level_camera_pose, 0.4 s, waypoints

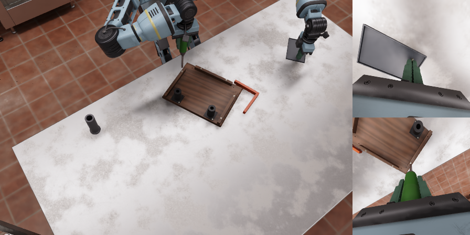R 37 983 901, -2 100 3, -96 -1 -27, 33. L 638 1186 1015, 0 100 0, -3 0 -100, 2. Base. Camera 1961, 1 88 48, 100 -1 0
R509746475498600503404499473033 L660796504500600500497500400002 B500500500

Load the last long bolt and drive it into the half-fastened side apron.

R509745475498600503404499474000 L657789503502600495492495400000
